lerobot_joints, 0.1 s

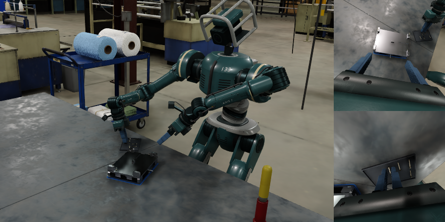R joints 25 48 -25 93 -113 102 74, 412 -332 28, -16 19 -97, -79 -61 1, 12. L joints -65 144 51 100 132 -26 -35, 518 60 208, 24 -62 -74, -94 -35 0, 90. Torso joints 374. Base. Camera 1496 991 816, -68 -65 -34, -70 72 3
{"right_j1.pos": 25.2, "right_j2.pos": 48.3, "right_j3.pos": -25.4, "right_j4.pos": 93.0, "right_j5.pos": -113.0, "right_j6.pos": 101.7, "right_j7.pos": 74.0, "right_grip.pos": 11, "left_j1.pos": -65.1, "left_j2.pos": 144.0, "left_j3.pos": 51.1, "left_j4.pos": 100.3, "left_j5.pos": 132.2, "left_j6.pos": -25.7, "left_j7.pos": -34.7, "left_grip.pos": 82, "t1.pos": 374.0, "forward.pos": 0.0, "left.pos": 0.0, "turn_left.pos": 0.0}

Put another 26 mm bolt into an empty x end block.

{"right_j1.pos": 24.9, "right_j2.pos": 47.8, "right_j3.pos": -25.9, "right_j4.pos": 92.1, "right_j5.pos": -113.6, "right_j6.pos": 100.7, "right_j7.pos": 73.5, "right_grip.pos": 11, "left_j1.pos": -65.1, "left_j2.pos": 144.0, "left_j3.pos": 51.1, "left_j4.pos": 100.3, "left_j5.pos": 132.2, "left_j6.pos": -25.7, "left_j7.pos": -34.7, "left_grip.pos": 82, "t1.pos": 374.0, "forward.pos": 0.0, "left.pos": 0.0, "turn_left.pos": 0.0}
